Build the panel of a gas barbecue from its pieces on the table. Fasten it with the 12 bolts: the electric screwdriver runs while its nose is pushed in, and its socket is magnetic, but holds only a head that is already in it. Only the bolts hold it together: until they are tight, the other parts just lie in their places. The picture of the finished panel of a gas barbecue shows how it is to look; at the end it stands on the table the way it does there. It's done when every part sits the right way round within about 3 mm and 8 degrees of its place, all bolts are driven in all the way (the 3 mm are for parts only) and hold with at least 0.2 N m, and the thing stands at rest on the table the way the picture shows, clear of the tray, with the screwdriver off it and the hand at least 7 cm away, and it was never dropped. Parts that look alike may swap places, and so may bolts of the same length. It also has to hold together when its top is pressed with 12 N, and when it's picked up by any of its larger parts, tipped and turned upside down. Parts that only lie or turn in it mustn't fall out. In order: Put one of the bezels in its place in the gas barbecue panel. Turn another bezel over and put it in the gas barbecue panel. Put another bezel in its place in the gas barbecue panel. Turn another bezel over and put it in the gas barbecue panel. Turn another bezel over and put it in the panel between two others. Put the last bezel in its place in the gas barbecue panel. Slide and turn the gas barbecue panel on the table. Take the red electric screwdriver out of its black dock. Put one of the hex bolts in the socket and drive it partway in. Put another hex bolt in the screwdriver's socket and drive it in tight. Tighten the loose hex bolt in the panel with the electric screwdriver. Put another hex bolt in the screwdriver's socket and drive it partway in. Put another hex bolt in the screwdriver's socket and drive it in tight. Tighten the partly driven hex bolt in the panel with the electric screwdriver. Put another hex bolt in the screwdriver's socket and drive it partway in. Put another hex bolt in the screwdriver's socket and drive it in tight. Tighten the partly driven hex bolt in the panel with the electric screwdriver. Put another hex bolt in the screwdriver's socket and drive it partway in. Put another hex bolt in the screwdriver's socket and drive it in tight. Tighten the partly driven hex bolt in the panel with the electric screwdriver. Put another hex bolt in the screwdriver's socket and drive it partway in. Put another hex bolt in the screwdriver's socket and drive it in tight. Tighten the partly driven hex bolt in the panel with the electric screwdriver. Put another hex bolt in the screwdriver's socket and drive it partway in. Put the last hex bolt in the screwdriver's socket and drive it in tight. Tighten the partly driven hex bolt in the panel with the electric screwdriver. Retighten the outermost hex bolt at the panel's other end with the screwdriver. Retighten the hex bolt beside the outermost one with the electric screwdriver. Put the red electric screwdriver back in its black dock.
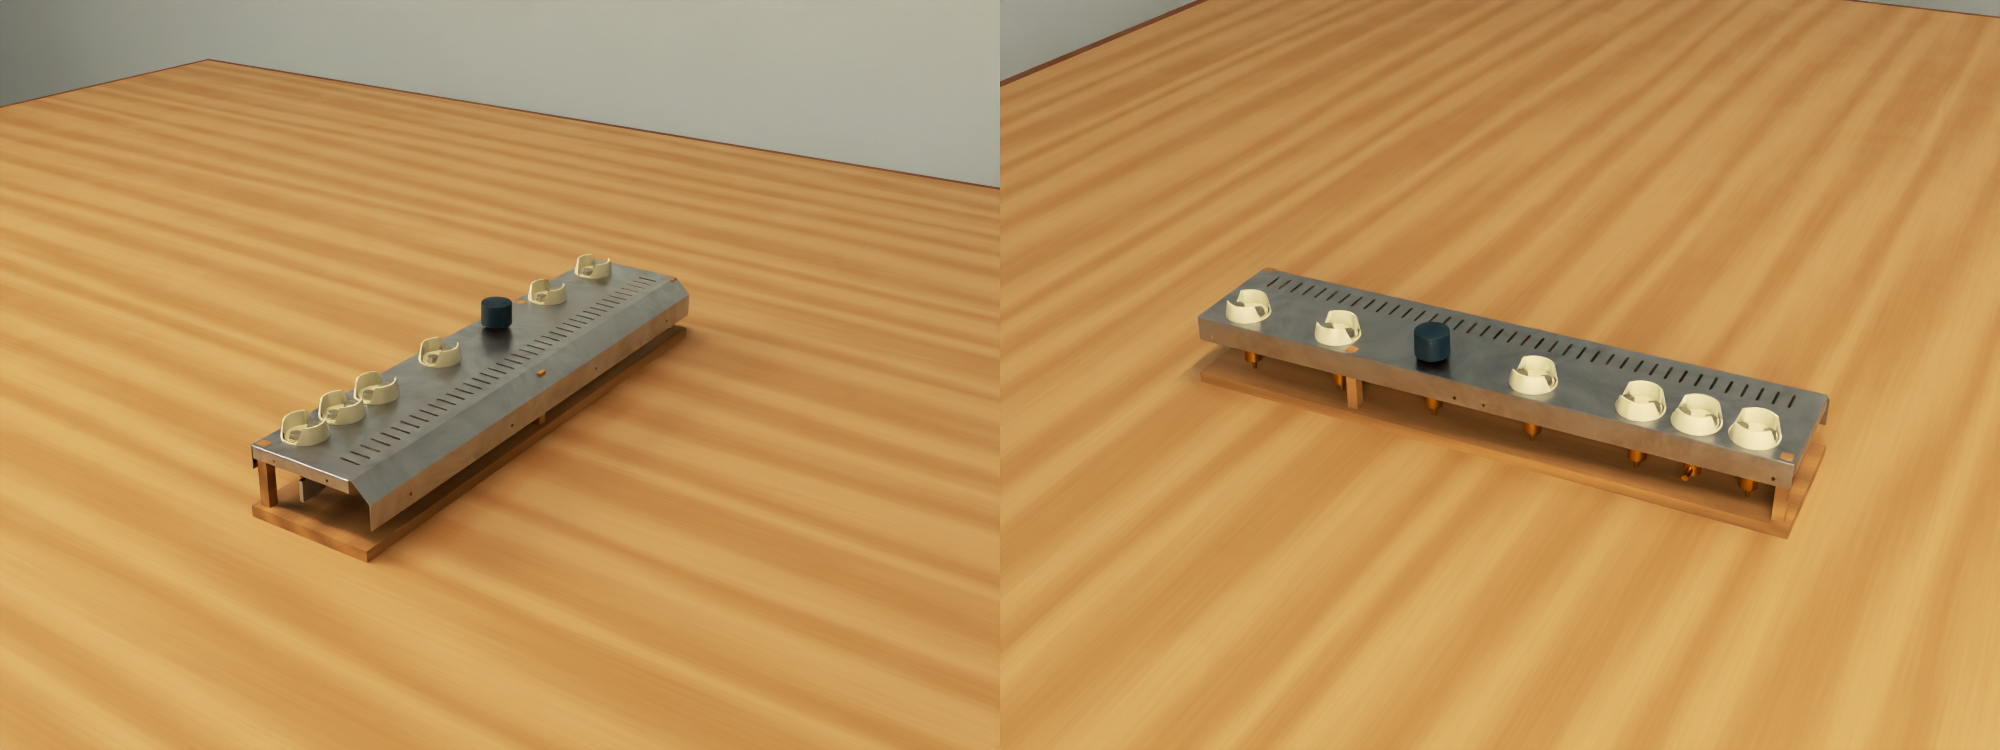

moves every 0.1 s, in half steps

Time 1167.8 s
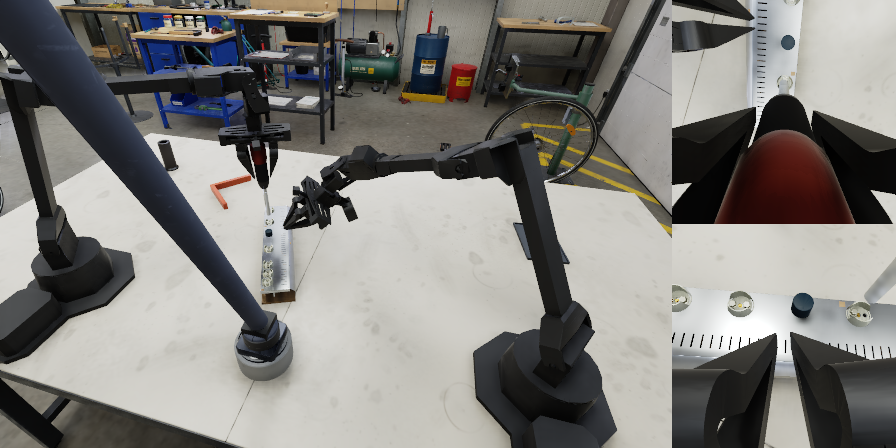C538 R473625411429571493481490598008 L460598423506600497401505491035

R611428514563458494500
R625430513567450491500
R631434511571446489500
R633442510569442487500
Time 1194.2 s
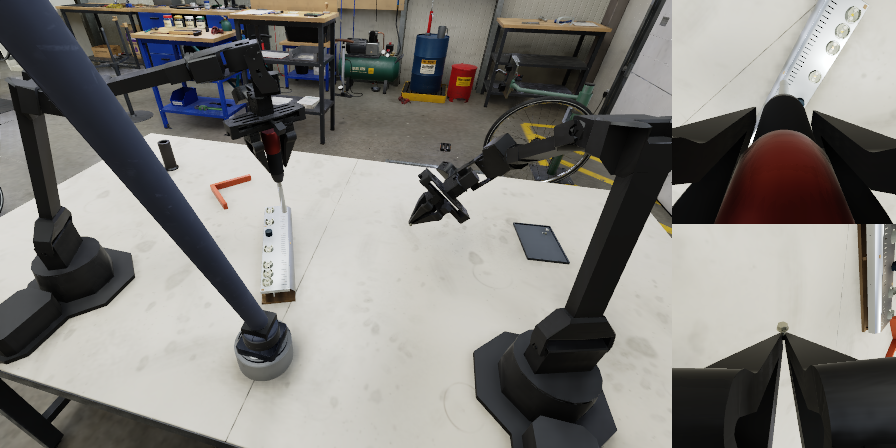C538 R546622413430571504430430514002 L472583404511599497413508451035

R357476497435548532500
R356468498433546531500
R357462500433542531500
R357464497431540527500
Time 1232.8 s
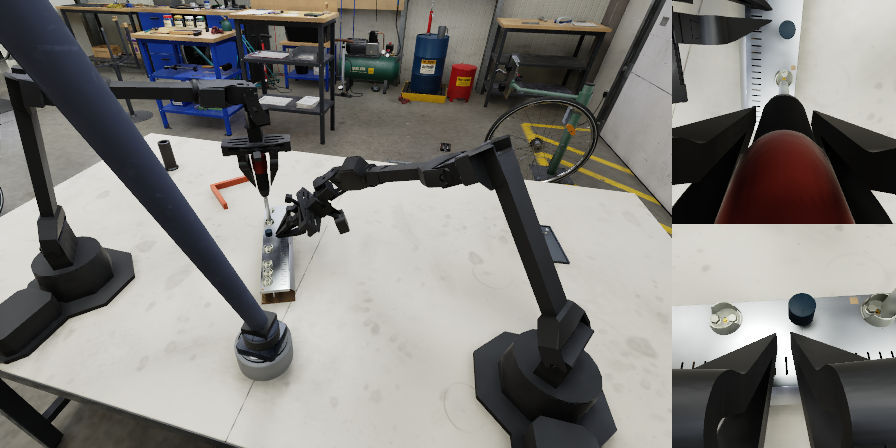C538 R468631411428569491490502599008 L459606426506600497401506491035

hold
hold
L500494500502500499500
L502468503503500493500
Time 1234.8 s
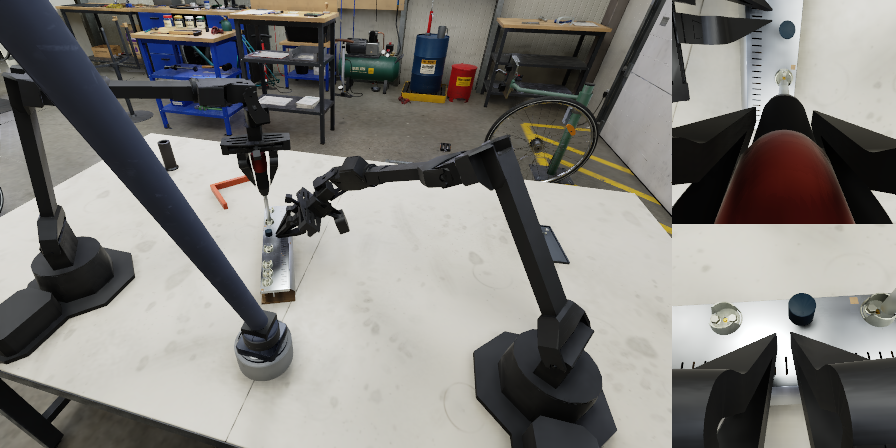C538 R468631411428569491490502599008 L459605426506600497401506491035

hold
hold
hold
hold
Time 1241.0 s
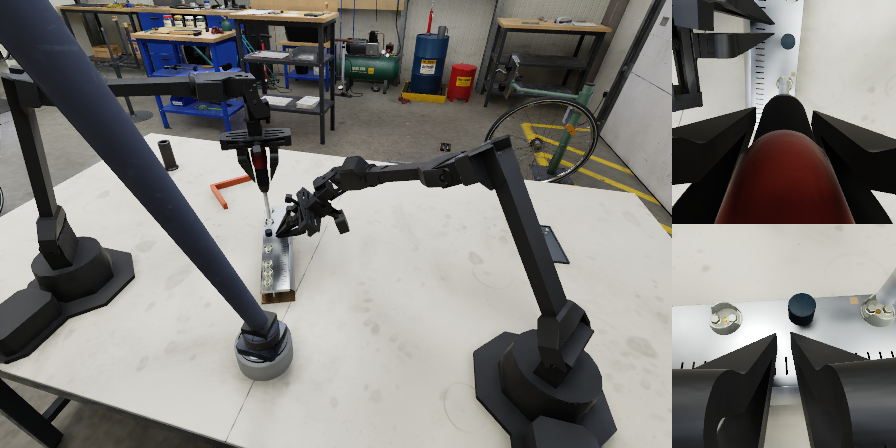C538 R468631411428569491490502599008 L460601423505600497401505491035

hold
hold
hold
hold
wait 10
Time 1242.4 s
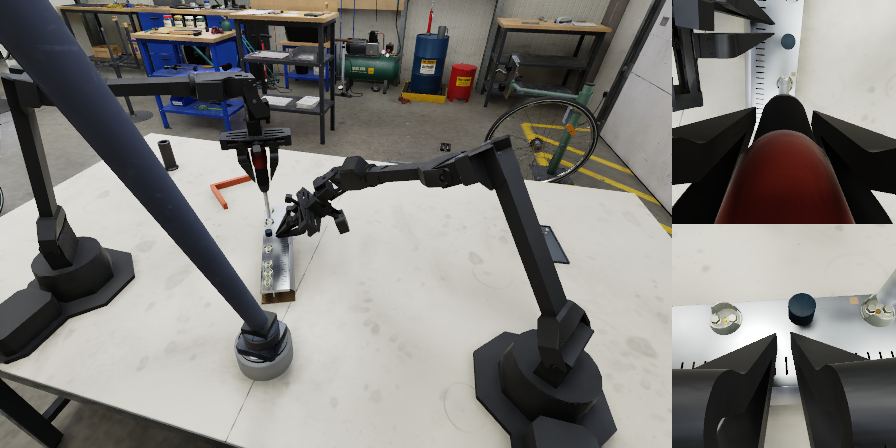C538 R468631411428569491490502599008 L460601423506600497401505491035

hold
hold
hold
hold
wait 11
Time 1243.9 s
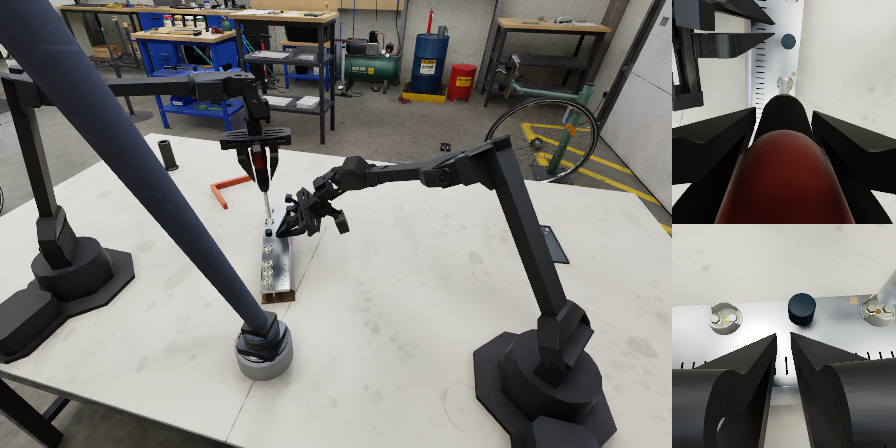C538 R468631411428569491490502599008 L460601423506600497401505491035

hold
hold
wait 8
L502472499504502492500
L500484497504500495500
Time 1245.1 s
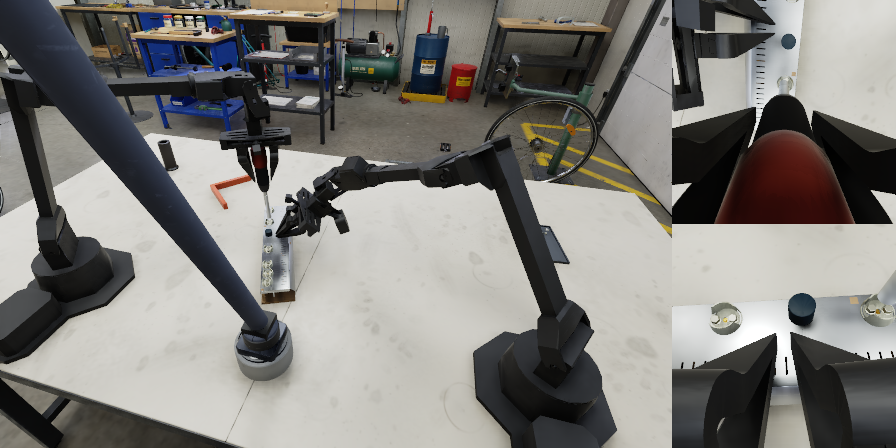C538 R468631411428569491490502599008 L460601423506600497401505491035

L500492497
hold
L500486497
hold
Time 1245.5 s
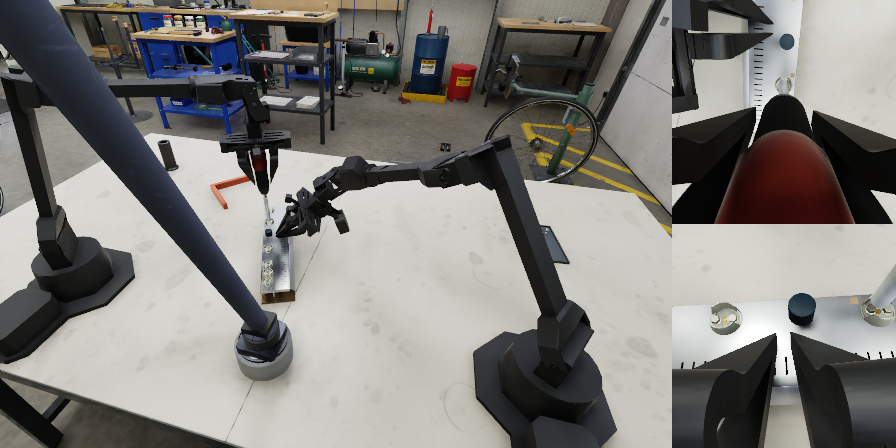C538 R468631411428569491490502599008 L460603423505600497401505491035

hold
hold
hold
hold
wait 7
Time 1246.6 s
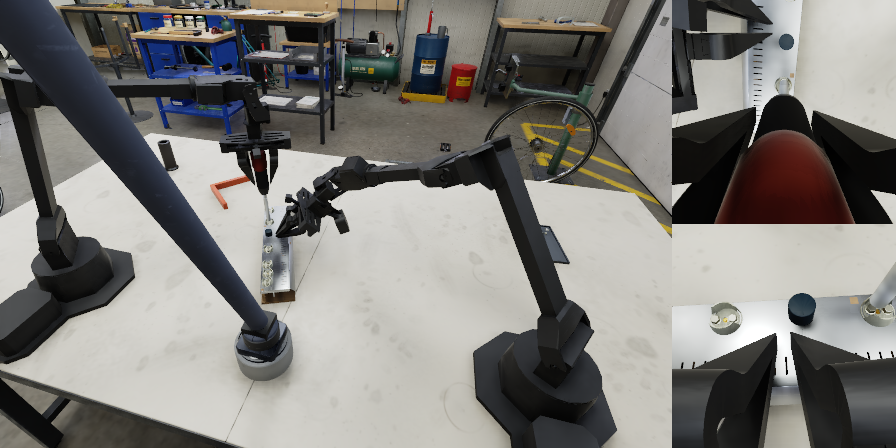C538 R468631411428569491490502599008 L460603423505600497401505491035

hold
hold
hold
hold
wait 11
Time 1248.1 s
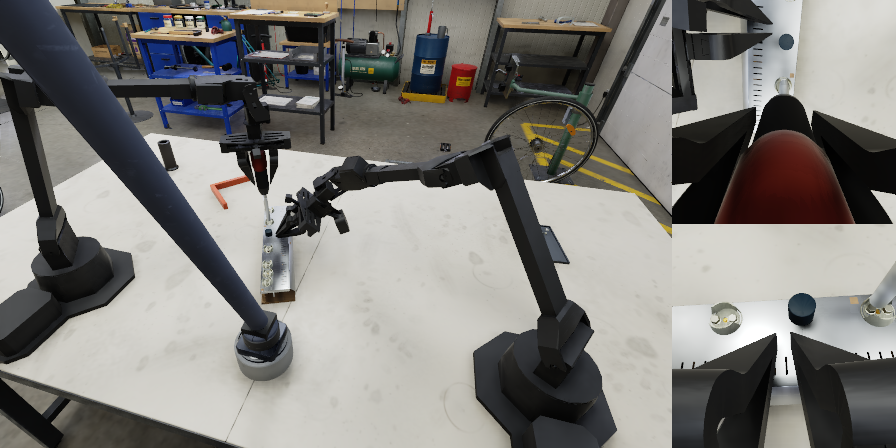C538 R468631411428569491490502599008 L460603423505600497401505491035

L503478498
L503480498
hold
hold
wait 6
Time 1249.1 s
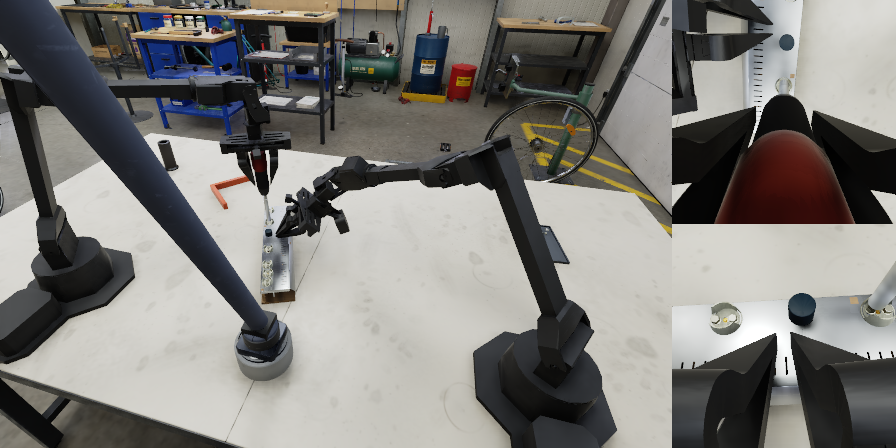C538 R468631411428569491490502599008 L460603423505600497401505491035

hold
hold
hold
hold
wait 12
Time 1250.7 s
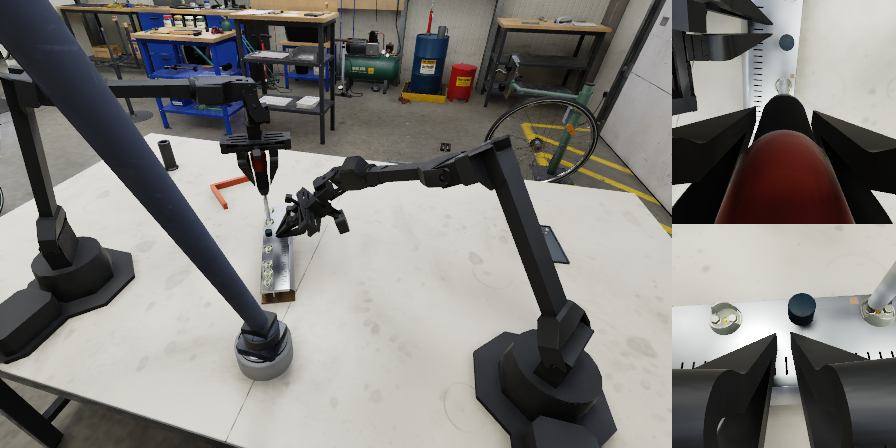C538 R468631411428569491490502599008 L460603423505600497401505491035

hold
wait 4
L501482502
L501486502
hold
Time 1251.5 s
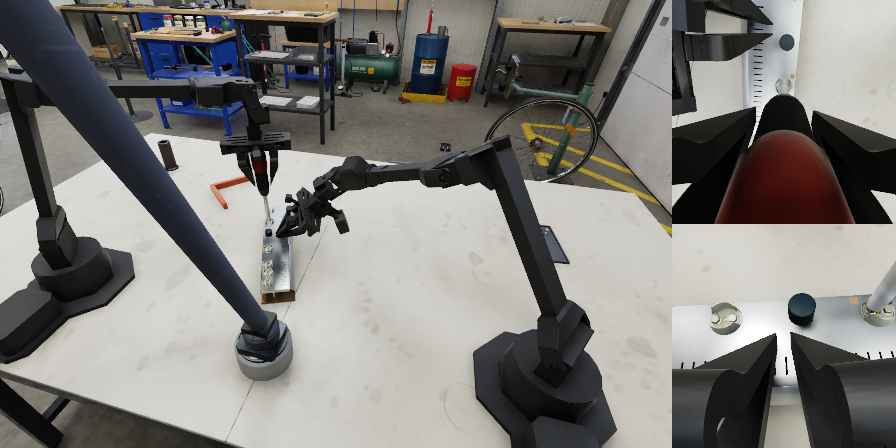C538 R468631411428569491490502599008 L460604423505600497401505491035

hold
hold
hold
hold
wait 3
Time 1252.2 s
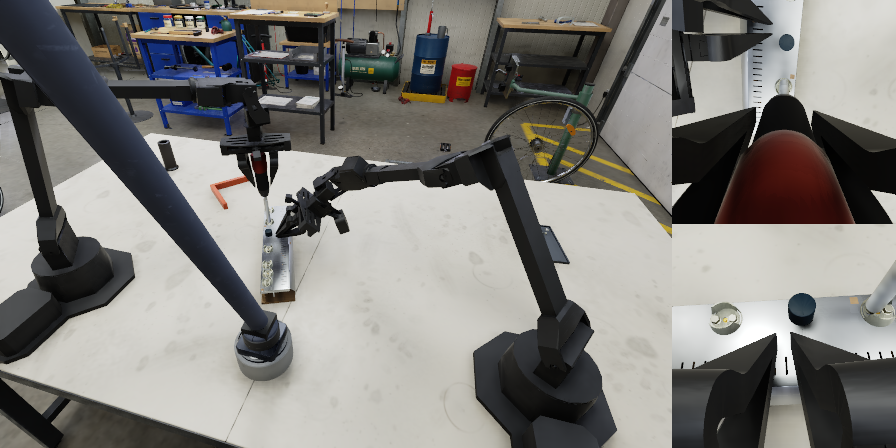C538 R468631411428569491490502599008 L460604423505600497401505491035

hold
hold
hold
hold
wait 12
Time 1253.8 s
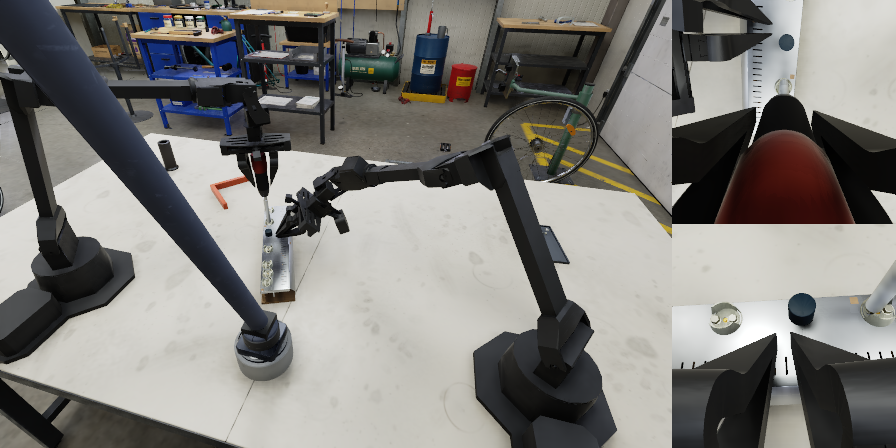C538 R468631411428569491490502599008 L460604423505600497401505491035

hold
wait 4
L501482502
L501484502
hold
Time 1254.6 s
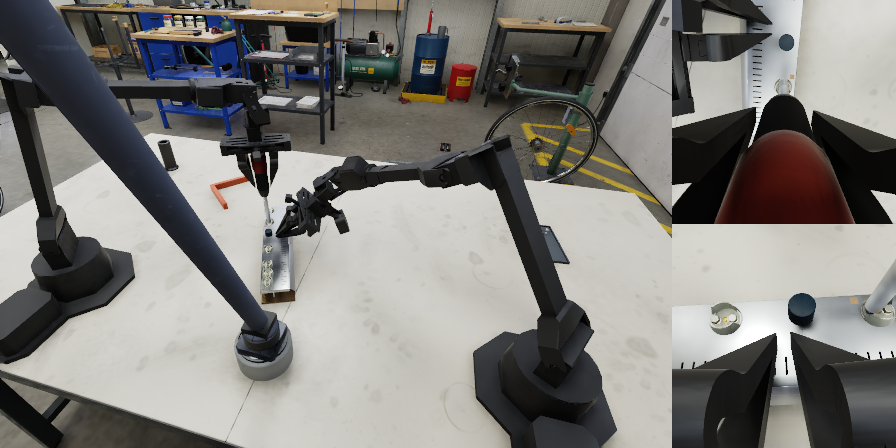C538 R468631411428569491490502599008 L460604423505600497401505491035

hold
hold
hold
hold
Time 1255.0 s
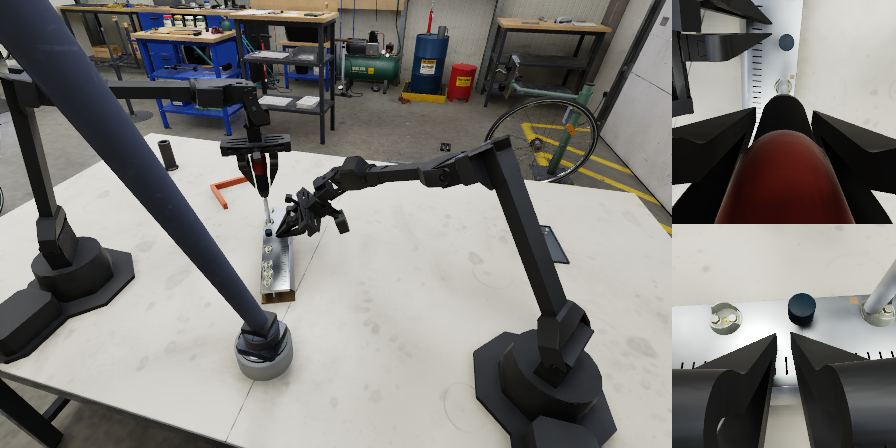C538 R468631411428569491490502599008 L460605423505600497401505491035

hold
hold
hold
hold
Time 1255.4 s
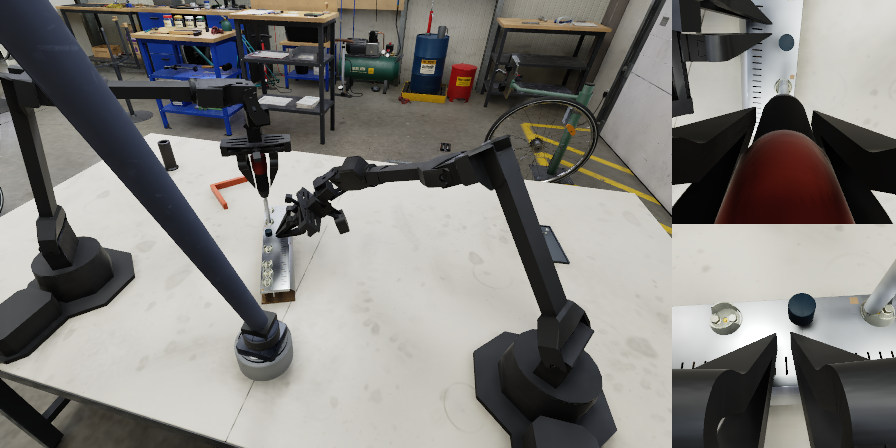C538 R468631411428569491490502599008 L460605423505600497401505491035

hold
hold
hold
hold
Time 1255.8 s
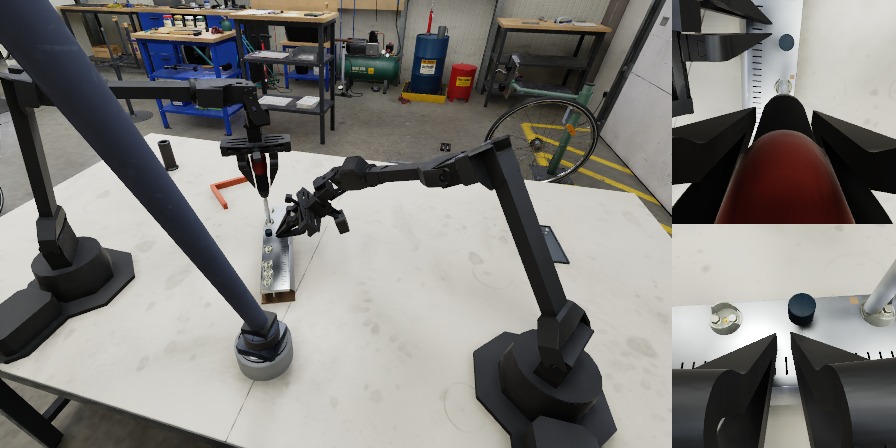C538 R468631411428569491490502599008 L460605423505600497401505491035

hold
hold
hold
hold
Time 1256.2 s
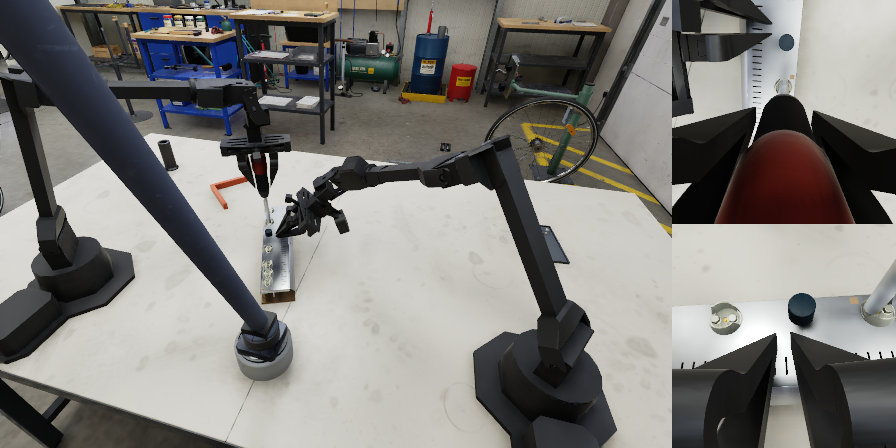C538 R468631411428569491490502599008 L460605423505600497401505491035

hold
hold
hold
hold
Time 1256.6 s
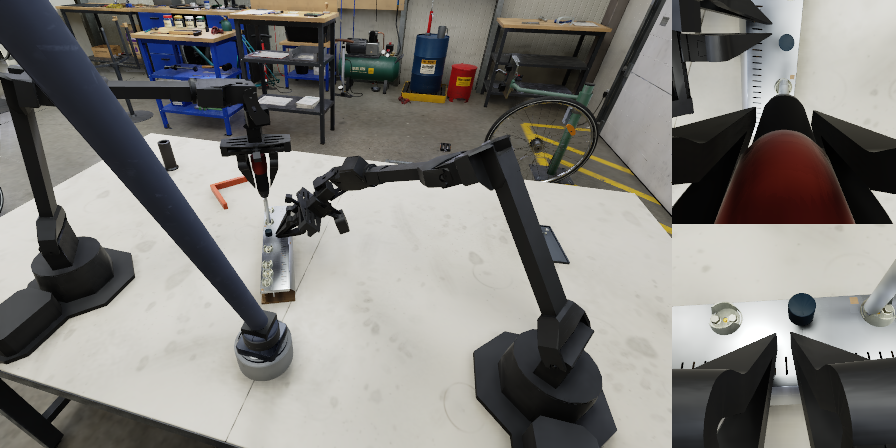C538 R468631411428569491490502599008 L460605423505600497401505491035

hold
hold
hold
hold
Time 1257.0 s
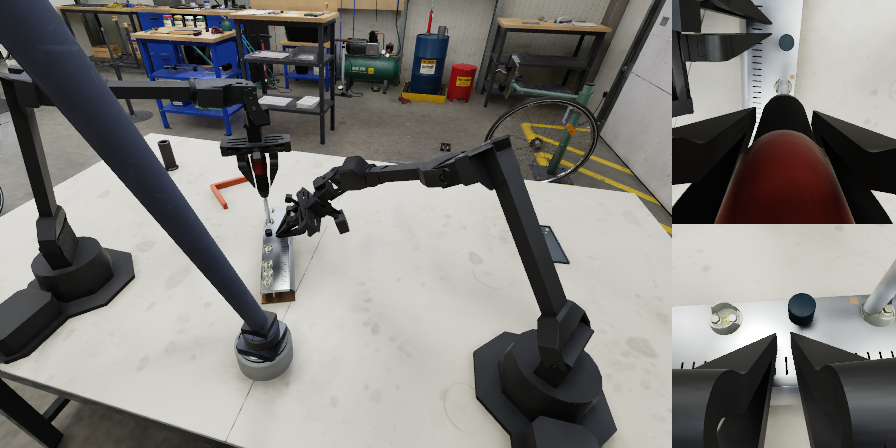C538 R468631411428569491490502599008 L460605423505600497401505491035

hold
hold
hold
hold
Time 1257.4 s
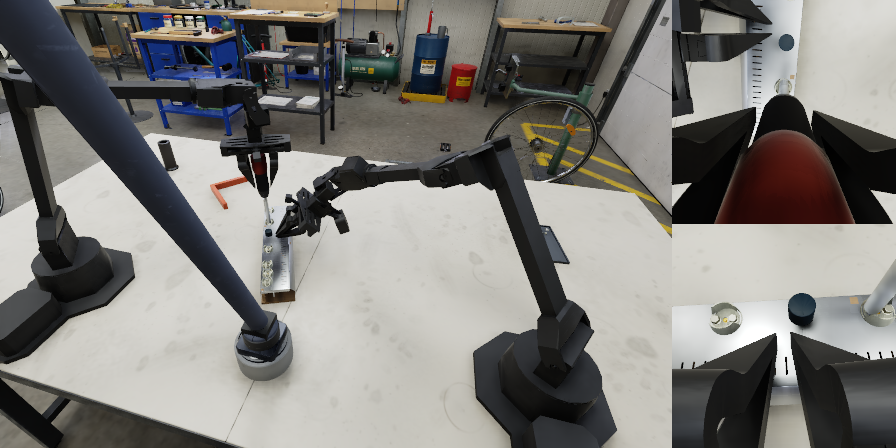C538 R468631411428569491490502599008 L460605423505600497401505491035

L501484502
L503492500500500497500
L501500502500500500500
L500510500500500503500
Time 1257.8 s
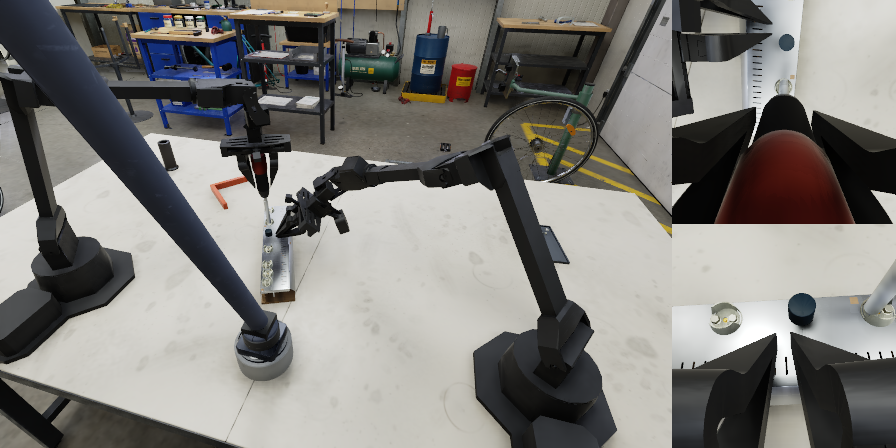C538 R468631411428569491490502599008 L460605423505600497401505491035

L498516501498500504500
hold
hold
hold
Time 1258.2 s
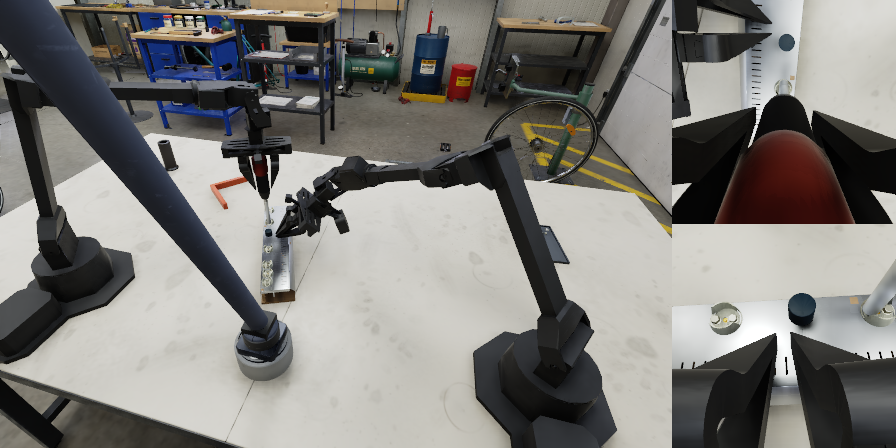C538 R468631411428569491490502599008 L460606423505600497401504491035

L497508500
hold
L497510500
L498512501
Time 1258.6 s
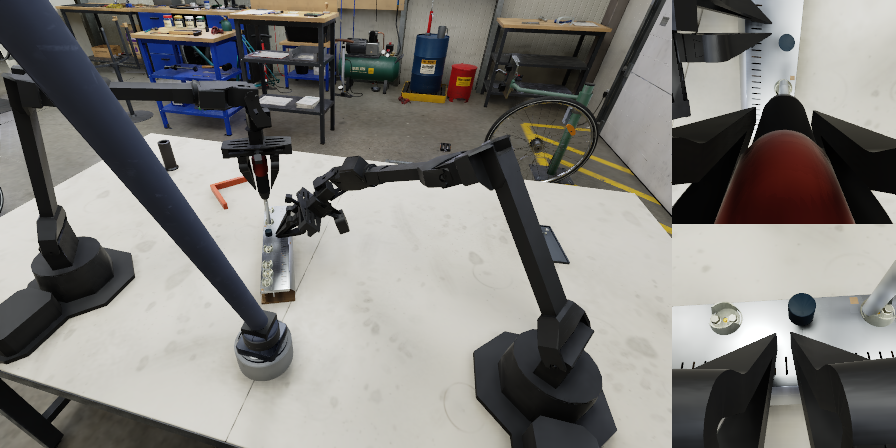C538 R468631411428569491490502599008 L460606423505600497401504491035

hold
L500512500
hold
L499510498500500503500
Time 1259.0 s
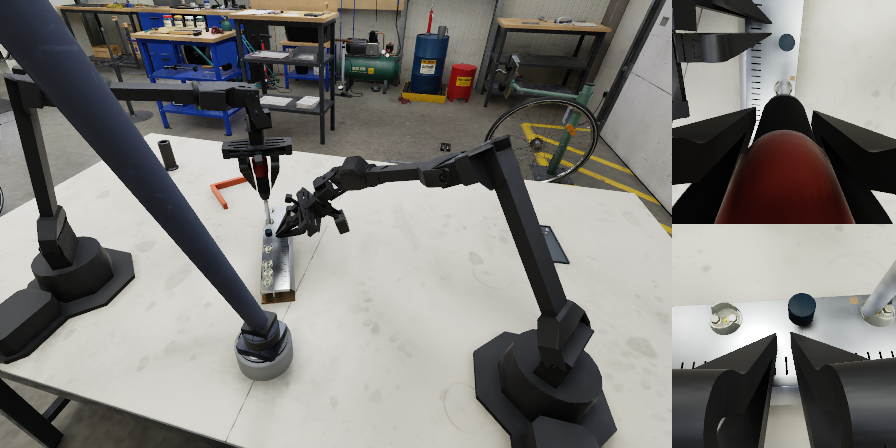C538 R468631411428569491490502599008 L460606423504600497401504491035

hold
L497510500
hold
hold
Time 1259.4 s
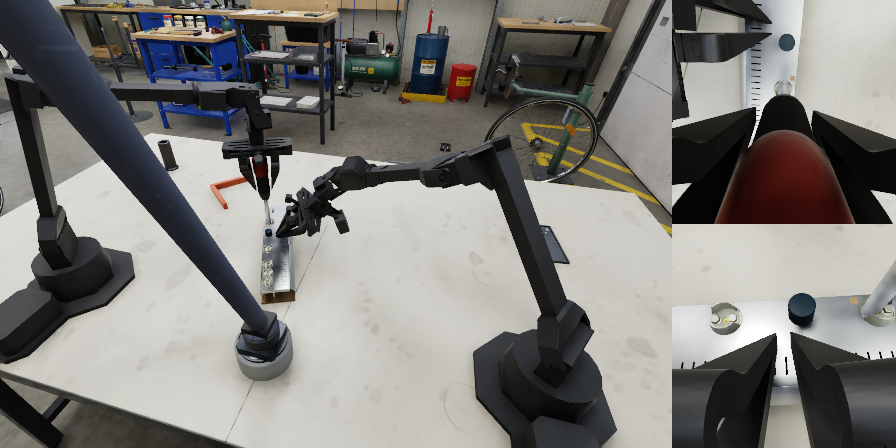C538 R468631411428569491490502599008 L460607423504600497401504490035

hold
L497510500
hold
hold
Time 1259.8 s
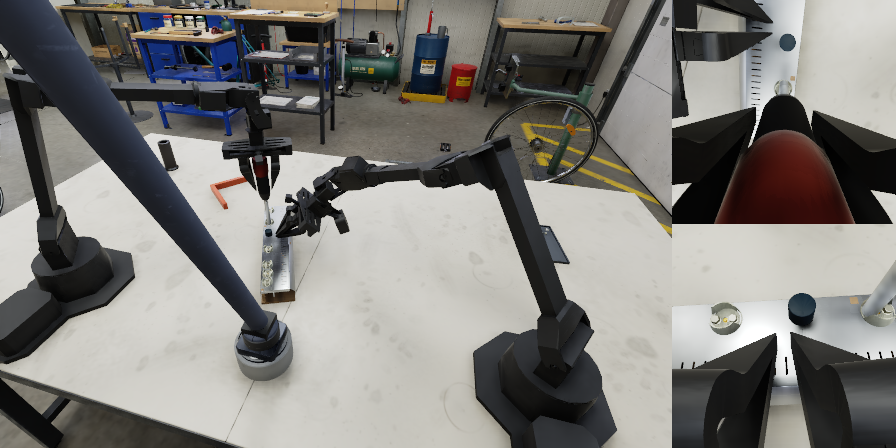C538 R468631411428569491490502599008 L460607423504600497401504490035

hold
hold
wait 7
L497504500
L500482500502500496500
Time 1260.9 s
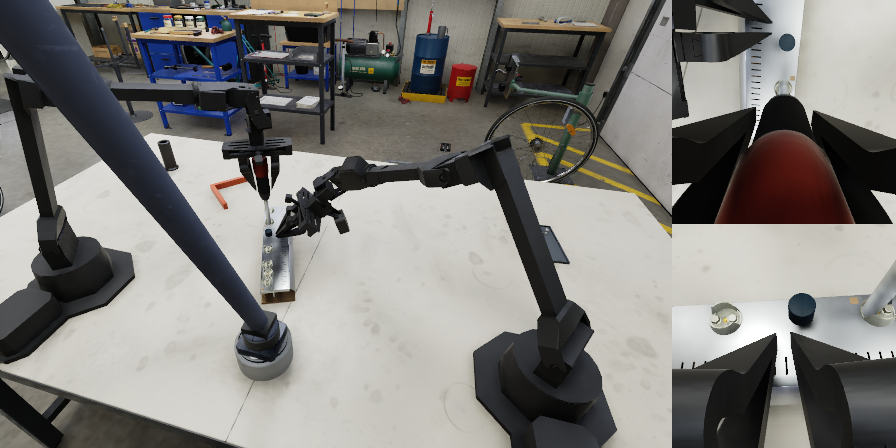C538 R468631411428569491490502599008 L460607423504600497401504490035

L504458502503500490500
L504448502505500489500
L504444502
L504436502
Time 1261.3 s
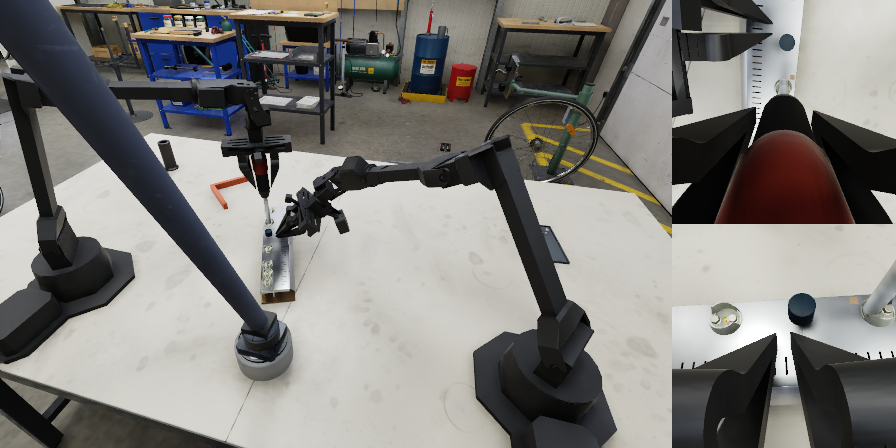C538 R468631411428569491490502599008 L460605423505600497401504490035

L503430500
L503432500
L503436500
hold
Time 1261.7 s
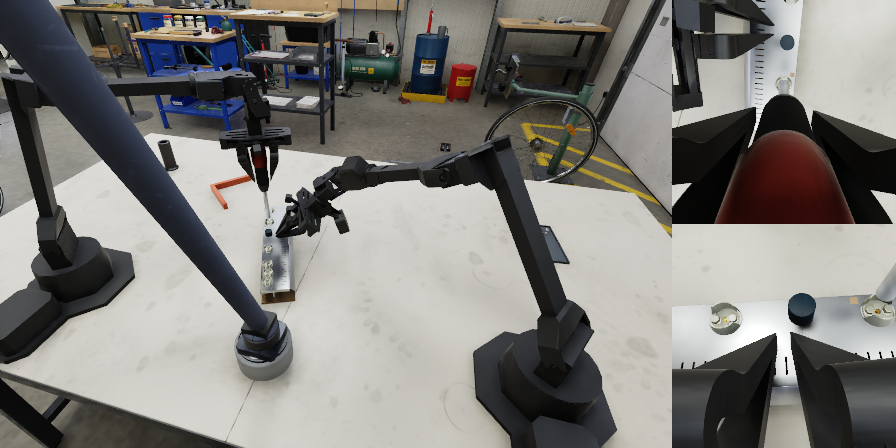C538 R468631411428569491490502599008 L460600423505600497401504490035

hold
hold
hold
hold
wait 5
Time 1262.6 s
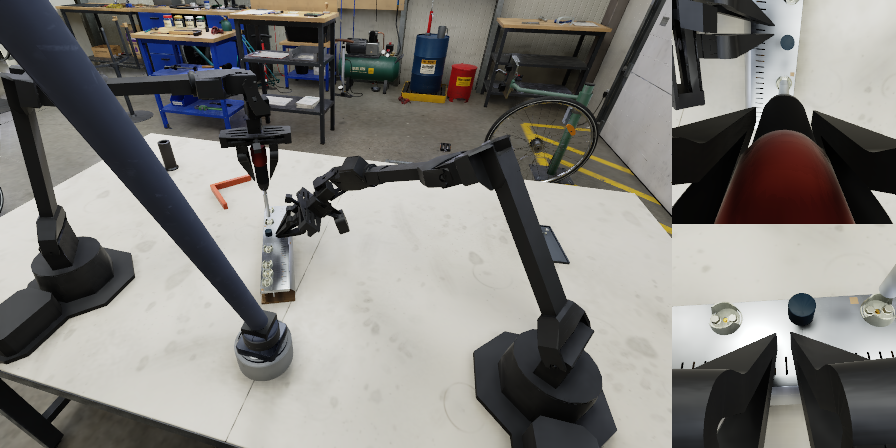C538 R468631411428569491490502599008 L460600423505600497401504490035

hold
hold
hold
hold
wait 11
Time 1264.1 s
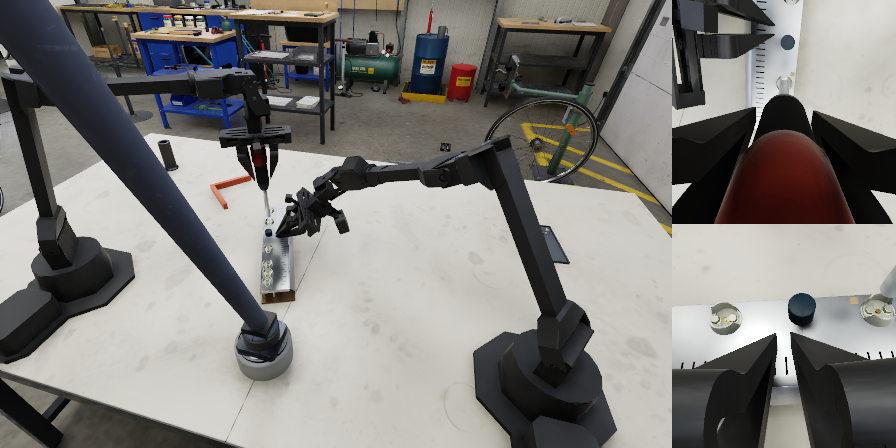C538 R468631411428569491490502599008 L460600423505600497401505490035

hold
hold
hold
hold
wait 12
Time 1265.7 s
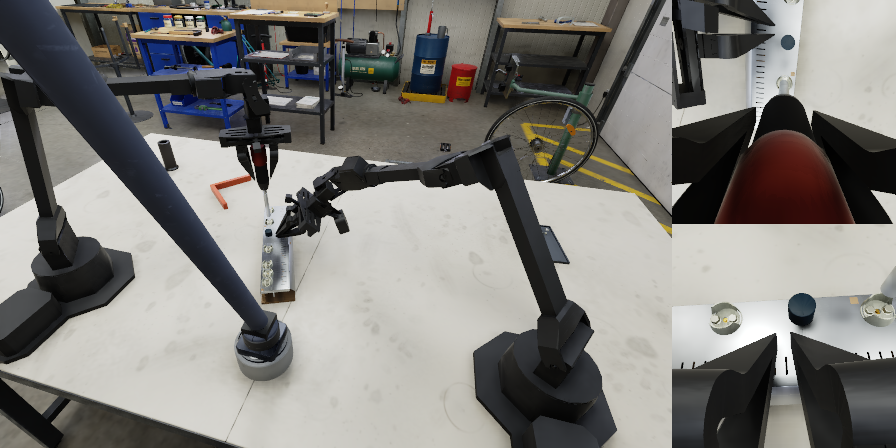C538 R468631411428569491490502599008 L460600423505600497401505490035

hold
hold
hold
hold
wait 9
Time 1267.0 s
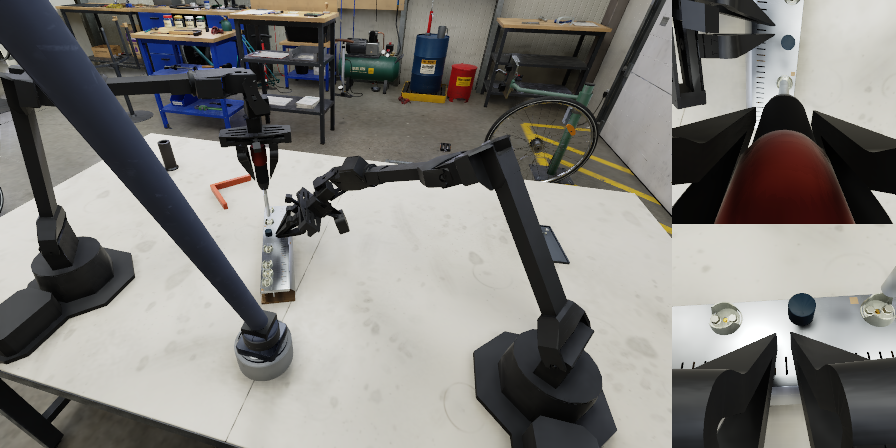C538 R468631411428569491490502599008 L460599423505600497401505490035

hold
hold
hold
hold
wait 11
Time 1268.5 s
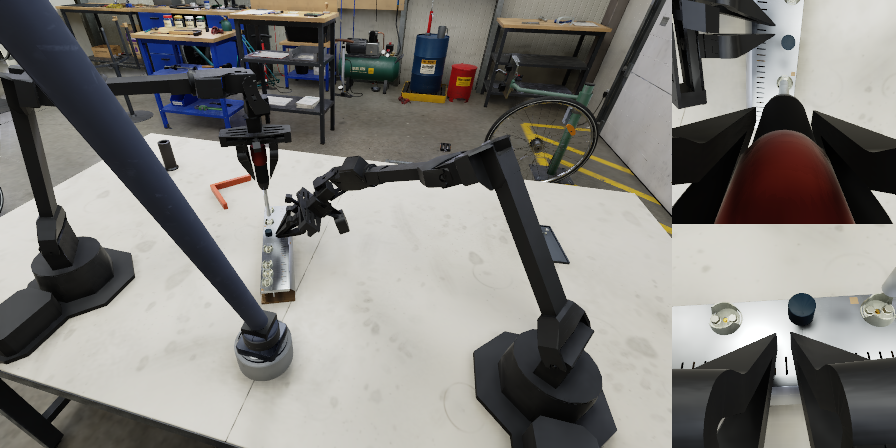C538 R468631411428569491490502599008 L460599423505600497401505490035

hold
R503508498502498496500
R494466505505500504500
R489442508507500507500
R489434508
R496426508510498507500
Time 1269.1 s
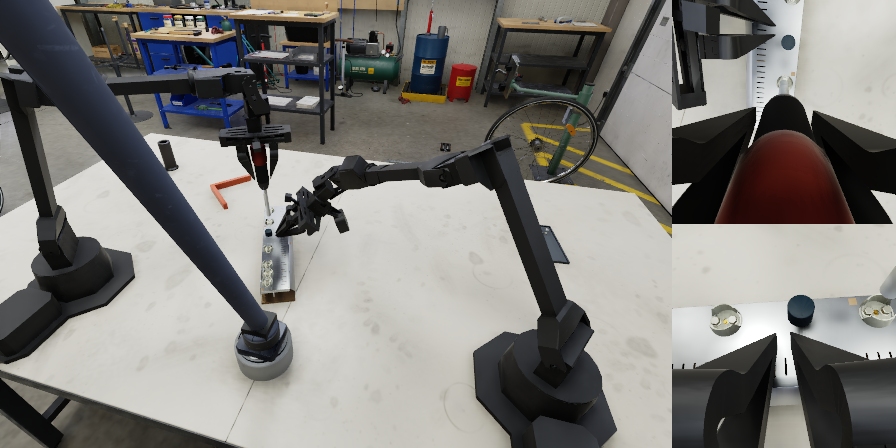C538 R468631411428569491490503599008 L460599423505600497401505490035

R510424507515496507500
R530422508521492505503
R553424509526488501500
R577426514533484498500
